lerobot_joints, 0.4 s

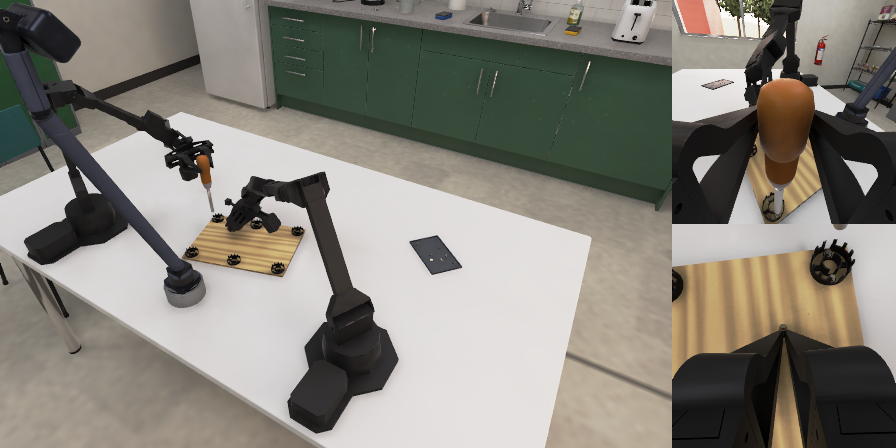R joints 63 35 84 33 42 117, 254 65 782, -14 51 -85, 97 25 -1, 2. L joints 25 2 129 91 78 49, 275 150 961, -26 -96 -13, -96 27 0, 37. Camera -491 -757 1633, 68 40 -62, 52 -86 0
{"right_j1.pos": 62.6, "right_j2.pos": 35.2, "right_j3.pos": 83.7, "right_j4.pos": 33.5, "right_j5.pos": 41.5, "right_j6.pos": 116.5, "right_grip.pos": 3, "left_j1.pos": 25.0, "left_j2.pos": 2.1, "left_j3.pos": 129.1, "left_j4.pos": 90.7, "left_j5.pos": 77.9, "left_j6.pos": 49.4, "left_grip.pos": 55}

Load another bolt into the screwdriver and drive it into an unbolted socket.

{"right_j1.pos": 62.6, "right_j2.pos": 34.9, "right_j3.pos": 84.0, "right_j4.pos": 33.3, "right_j5.pos": 41.5, "right_j6.pos": 116.8, "right_grip.pos": 0, "left_j1.pos": 25.0, "left_j2.pos": 1.7, "left_j3.pos": 128.7, "left_j4.pos": 90.6, "left_j5.pos": 77.9, "left_j6.pos": 50.4, "left_grip.pos": 49}
